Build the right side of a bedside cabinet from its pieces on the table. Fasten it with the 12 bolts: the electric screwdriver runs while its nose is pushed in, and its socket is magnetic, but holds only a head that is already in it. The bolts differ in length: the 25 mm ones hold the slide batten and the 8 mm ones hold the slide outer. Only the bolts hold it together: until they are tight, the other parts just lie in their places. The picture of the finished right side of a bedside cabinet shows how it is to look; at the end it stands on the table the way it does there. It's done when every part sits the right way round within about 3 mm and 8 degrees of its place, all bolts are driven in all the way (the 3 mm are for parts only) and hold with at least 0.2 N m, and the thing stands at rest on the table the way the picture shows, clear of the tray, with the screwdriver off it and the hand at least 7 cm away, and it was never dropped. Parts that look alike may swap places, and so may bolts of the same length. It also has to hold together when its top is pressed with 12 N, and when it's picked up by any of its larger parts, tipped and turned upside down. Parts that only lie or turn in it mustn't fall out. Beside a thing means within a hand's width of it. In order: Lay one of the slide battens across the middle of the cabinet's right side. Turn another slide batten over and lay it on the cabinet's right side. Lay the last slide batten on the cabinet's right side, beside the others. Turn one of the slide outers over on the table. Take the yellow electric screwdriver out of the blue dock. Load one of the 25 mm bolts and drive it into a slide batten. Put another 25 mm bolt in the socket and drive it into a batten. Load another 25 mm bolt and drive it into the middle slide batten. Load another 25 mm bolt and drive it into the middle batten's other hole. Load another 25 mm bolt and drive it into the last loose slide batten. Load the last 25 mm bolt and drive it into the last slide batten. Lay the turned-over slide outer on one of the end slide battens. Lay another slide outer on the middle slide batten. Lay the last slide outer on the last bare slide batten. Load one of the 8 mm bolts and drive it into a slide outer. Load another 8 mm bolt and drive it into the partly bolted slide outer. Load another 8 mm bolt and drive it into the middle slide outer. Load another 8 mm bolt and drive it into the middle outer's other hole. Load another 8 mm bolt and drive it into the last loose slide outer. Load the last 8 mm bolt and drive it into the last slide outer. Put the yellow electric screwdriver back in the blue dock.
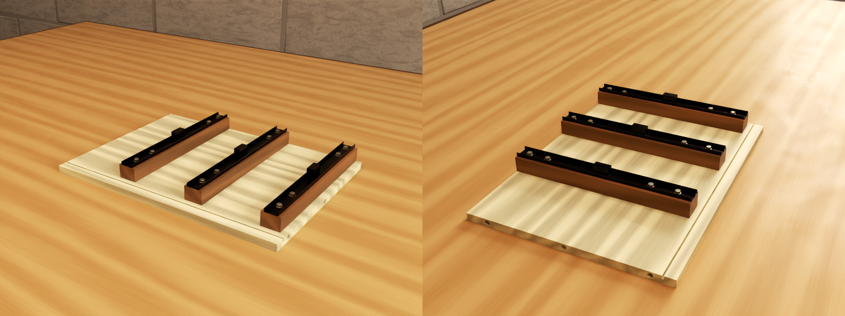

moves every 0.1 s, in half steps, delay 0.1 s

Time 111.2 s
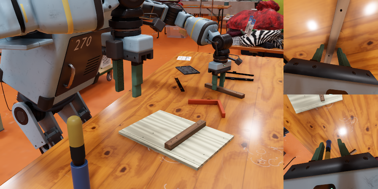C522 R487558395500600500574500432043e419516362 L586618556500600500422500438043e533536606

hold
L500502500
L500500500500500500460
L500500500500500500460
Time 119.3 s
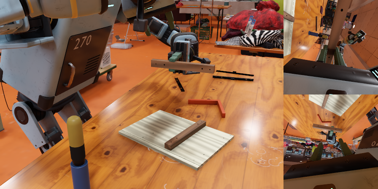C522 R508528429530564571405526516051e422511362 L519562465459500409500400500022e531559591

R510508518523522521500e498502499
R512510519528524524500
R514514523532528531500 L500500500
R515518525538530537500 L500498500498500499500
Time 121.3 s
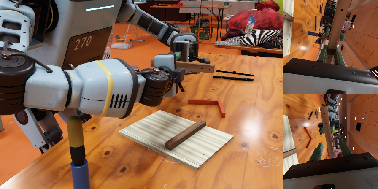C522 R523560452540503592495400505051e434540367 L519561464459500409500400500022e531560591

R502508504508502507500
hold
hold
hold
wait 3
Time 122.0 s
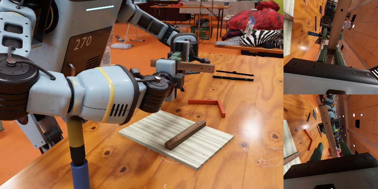C522 R523562453541500591500400500051e435543368 L519562464459500409500400500022e531560591

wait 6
R502500504500500500490
R506500513
R511500525
R514500532
R514500532
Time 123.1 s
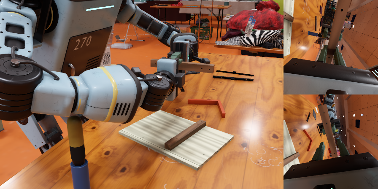C522 R525562457541500591500400500041e438544370 L519562464459500409500400500022e531560591

R511500528
R510500522
R507500516
R505500510
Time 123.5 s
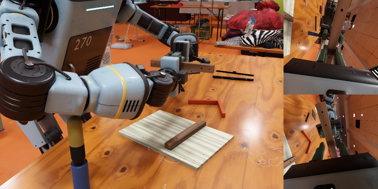C522 R528562462541500591500400500041e442545371 L519561464459500409500400500022e531560591

hold
hold
R500500500502500501460
hold
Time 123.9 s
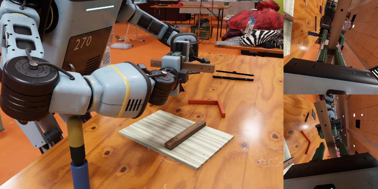C522 R528562463541500591500400500041e442546372 L519561464459500409500400500022e531560591

hold
hold
hold
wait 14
L500500500500500500521
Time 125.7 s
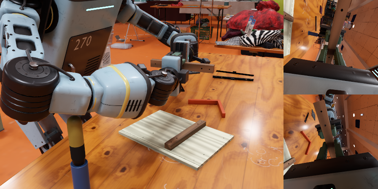C522 R528562463541499591500400499023e442546372 L519562464459500409500400500022e531560591

hold
hold
hold
L502500504
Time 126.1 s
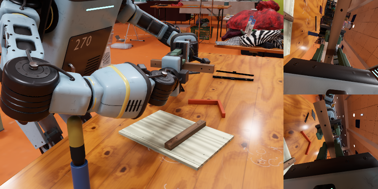C522 R528562463541499591500400499023e442546372 L519562464459500409500400500043e531560591

L509500517
L514500534
R500500500 L521500550
L529504564508502495500
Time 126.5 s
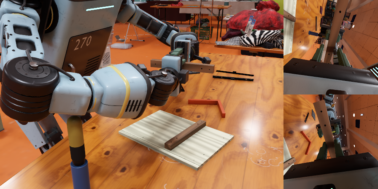C522 R528562463541499591500400499023e442546372 L522562471459500409500400500043e528559597

L532512571520502486500
R504500498498500499500e508488495 L533520574531504476500
R513504489492498498500 L532530575542506469500
R528506482484498495500e527458498 L534536579551506463500
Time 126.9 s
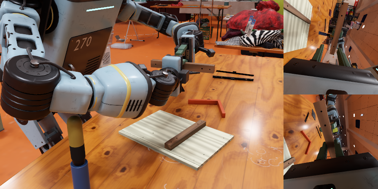C522 R529562462541501591499400502023e444544371 L529566487458526413484404479043e529544608

R546508474474498493500 L536534580554506460500
R561514465465496493500 L538536584556508461500
R576516455457494490500e563420519 L539536587555510463500
R582518449451492489500 L541534588557510464500
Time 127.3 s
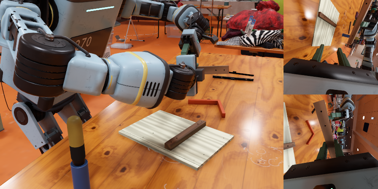C522 R540565456539518591494403522023e451534372 L536573503467564431460424449043e528533613

R578520449447490487500 L539530587557512464500
R567524454449488488500 L536528587557512467500
R551522463459490491500 L534524586556514469500
R535520472466490494500 L532522578553514471500
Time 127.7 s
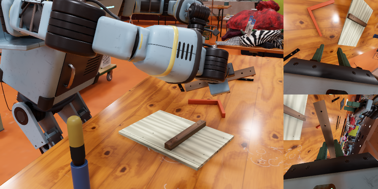C522 R556569446534547582482418554023e465519380 L545579522483593466440463429043e528527614

R525518478470490496500 L528518566545512476500
R522520478468488495500 L522512548535508481500
R524530472461484495500 L513508529523506488500
R522538467454478495500 L505506515513504494500
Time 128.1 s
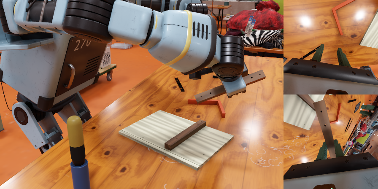C522 R561574440530564571473434571023e472514386 L551582535498600496431496427043e530526612

R515538472454476495500
R506534478460480497500
R500528484468484499500 L500500500
R495530485469482500500
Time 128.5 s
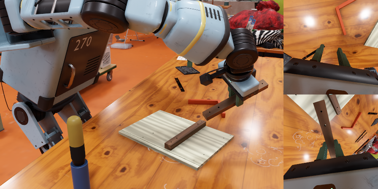C522 R564582434521584550459462583023e481509397 L551583536500600500430500428043e531526611

R485540486463474503500
R472552488455468505500
R459560491451464508500
R450564493452462510500e519490537
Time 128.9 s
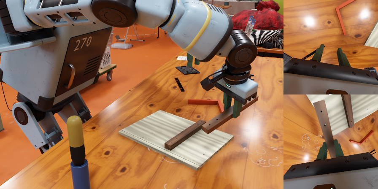C522 R558593431509597524441486579023e485506404 L551583536500600500430500428043e531526611

R452568494458468512500e517512526 Le502492501
R463566496469476509500e512530514
R479562497481486505500e508542507
R488558500492494502500
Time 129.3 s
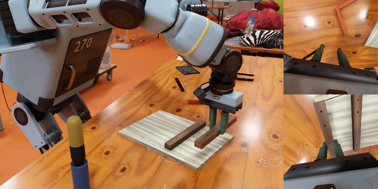C522 R550606430501600502427499569023e488509408 L551583536500600500430500428043e531525611

R497538501
R499524502500498500500
hold
R500502500500500500500
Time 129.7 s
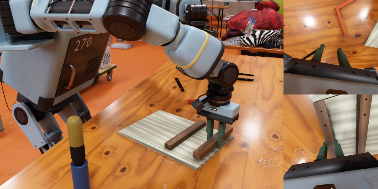C522 R550613431500600500426500567023e489516409 L551583536500600500430500428043e531525611

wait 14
R498502499
R498508499e497510493
R498512499500502500500
R498510499e495514492
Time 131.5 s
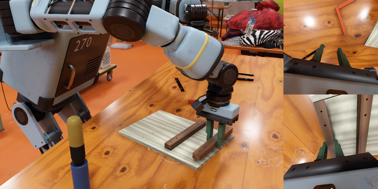C522 R549614430500600500426500567023e488518409 L551583536500600500430500428043e531525611

R500506500
R499508502
hold
hold
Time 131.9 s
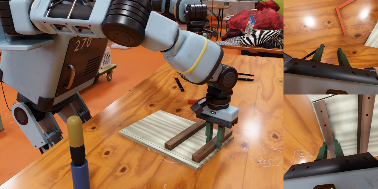C522 R549616430500600500427500568023e488519408 L551583536500600500430500428043e531525611

hold
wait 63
R498504499500500500521
hold
hold
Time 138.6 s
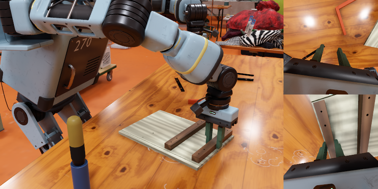C522 R549616430500600500427500568031e488519408 L551583536500600500430500428043e531525611

hold
R502490501
R503476499
R501458498
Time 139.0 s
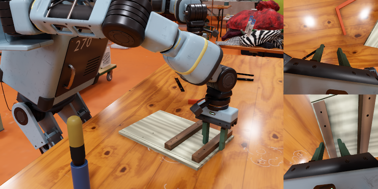C522 R549615430500600500427500568044e488518408 L551583536500600500430500428043e531525611

R499440495500498500500
R498438476500490500514
R494452448500476500500
R489472421500466500500
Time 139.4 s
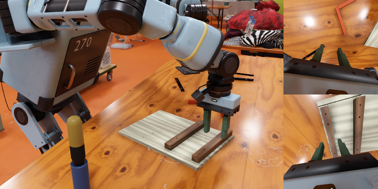C522 R549604428501600500424501565052e486511405 L551583537500600500430500428043e531525611

R489484407500460500500
R487490401500458500500e461520444
R487490398500456500500
R482490398499456502500
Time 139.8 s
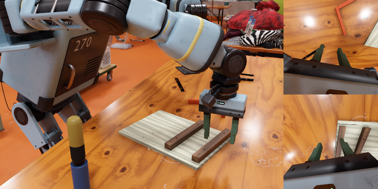C522 R547599409501600500409501541058e478512393 L551583536500600500430500428043e531525611

R475490403499454502500
R469492411500458500500
R468496425500464500500
R472500441500470500500
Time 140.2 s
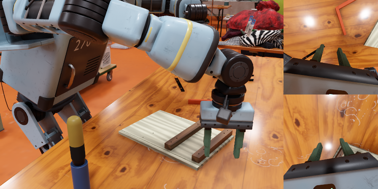C522 R542597388500600500400500510058e470513384 L551583536500600500430500428043e531524611

R478498459500478500500
R481498465500480500500
R479498462498480499500
R467498450498474499500
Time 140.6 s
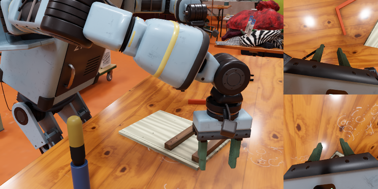C522 R536597376500600500401500488058e463514378 L551583537500600500430500428043e531524611

R457498436500466500500
R446500427500462500500
R438504421500458500500
R433506425500456500500
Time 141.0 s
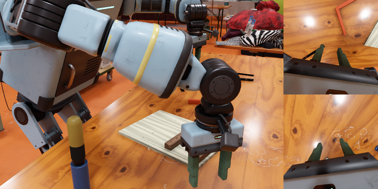C522 R525597362501600500407500463058e452515371 L551583536500600500430500428043e531524611

R429508429500458500500
R423508430500458500500
R421508434499458502500e439500477
R419510437499460502500
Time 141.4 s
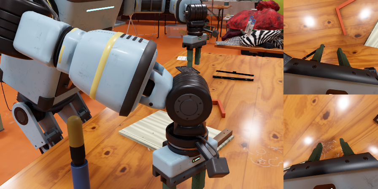C522 R512598348501600500421501438058e441516366 L551583536500600500430500428043e531524611

R421510445500462500500
R417512448500462500500
R412514452500462500500
R411512453500464500500
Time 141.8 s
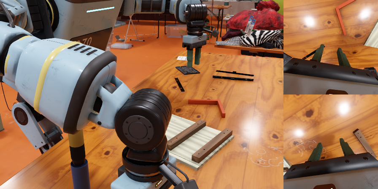C522 R494600336500600500443500418058e427517363 L551583536500600500430500428043e531525611

R410512455500464500500
R412512456500466500500
R412514456500468500500e443502501
R422514462499470502500
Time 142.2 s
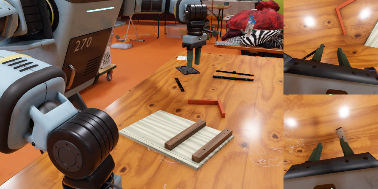C522 R472604325500600500470500405058e409519361 L551583536500600500430500428043e531525611

R436510471499476502500
R453508481500482500500
R471506487500490500500
R485504493500494500500
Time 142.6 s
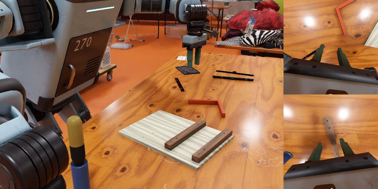C522 R460606319500600500485500401058e403520362 L551583536500600500430500428043e531525611

hold
hold
hold
hold
hold
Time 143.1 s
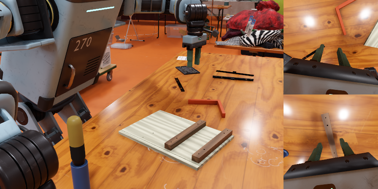C522 R458606319500600500488500401058e402520362 L551583536500600500430500428043e531525611

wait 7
R498500499500500500486
R498512499
R499524502
R498532503
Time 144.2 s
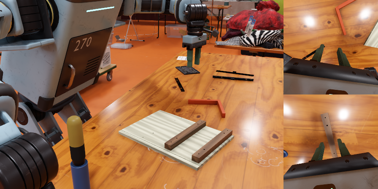C522 R458608318500600500488500401044e403520362 L551583536500600500430500428043e531525611

R496532500
R497530498
R498526499
R500522500
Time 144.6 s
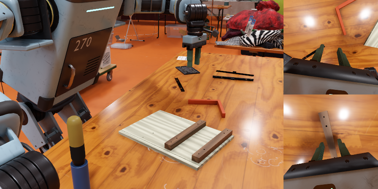C522 R457614319500600500488500401044e405522362 L551583536500600500430500428043e531525611

R498518499
R498510499
hold
R500500500
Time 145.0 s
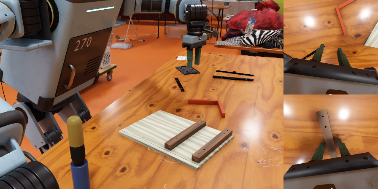C522 R457617318500600500488500401044e407524362 L551583536500600500430500428043e531525611

R500500500500500500460
R500500500500502500460
R500500500500500500462
R500500500500500500500
hold
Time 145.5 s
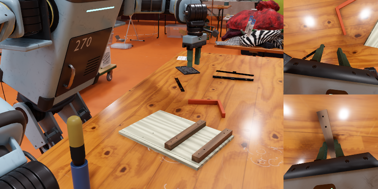C522 R457617318500600500487500401022e407524362 L551583536500600500430500428043e531525611

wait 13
R500494500
R499478502
R502458504
R507438504500498500500
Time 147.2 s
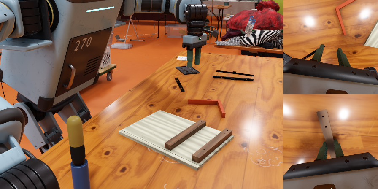C522 R457616319500600500487500401022e405523362 L551583536500600500430500428043e531525611

R524432510500494500500
R551438519502488501500
R576452529502482501500
R590468536500478500500
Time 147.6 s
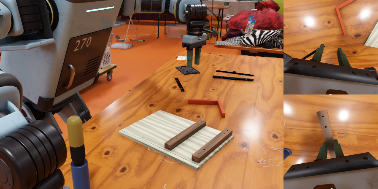C522 R465601322500600500494500400022e406519362 L551583536500600500430500428043e531525611

R593478540500476500500
R591482546500476500500
R589484554500474500500
R584486562500472500500
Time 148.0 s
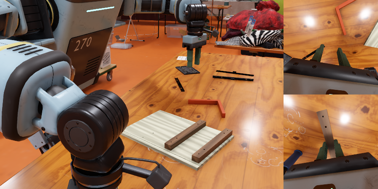C522 R485596331500600500511500401022e420518362 L551583536500600500430500428043e531525611

R576490572500470500500
R563496582500468500500
R546498582500470500500e532490505
R532500571501476498500
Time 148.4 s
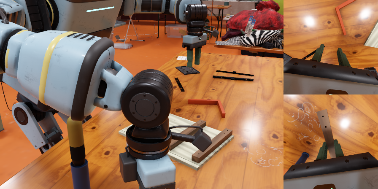C522 R499594345499600500531500405022e427517363 L551583536500600500430500428043e531525611

R520500556501482498500
R512500542500486500500
R507504542500486500500
R505506554500484500500
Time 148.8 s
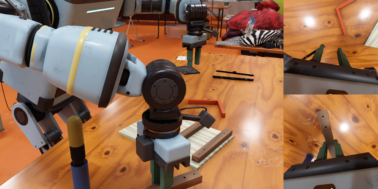C522 R504594358500600500545500411022e431516363 L551583536500600500430500428043e531525611

R499508574500480500500
R494510592500476500500
R486514601502474501500e508494502
R476518598502476501500
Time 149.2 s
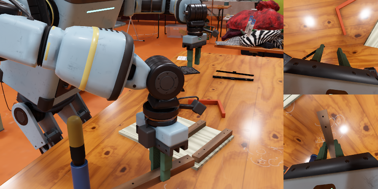C522 R504597376500600499560499420022e433515364 L551583536500600500430500428043e531525611

R471516587500480500500
R470516573502482501500
R479510555502486501500
R487506534502492501500
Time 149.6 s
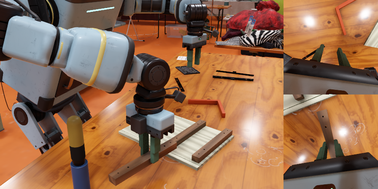C522 R499600392500600500571500429022e433516364 L551583536500600500430500428043e531525611

R493502519500496500500
hold
hold
hold
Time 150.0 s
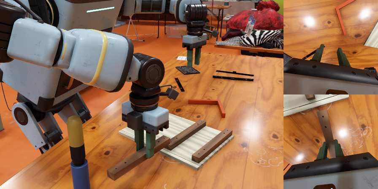C522 R497601398500600500574500432022e434516364 L551583536500600500430500428043e531525611

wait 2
B500501500
B499505500
B498509500
B498514500
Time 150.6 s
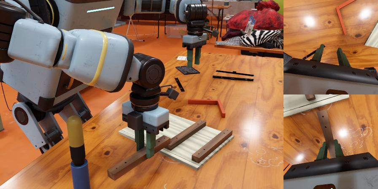C522 R497601398500600500573500432022e434516365 L551583537500600500430500428043e531525612

B497518500
B496522500
B496525500
B496528500
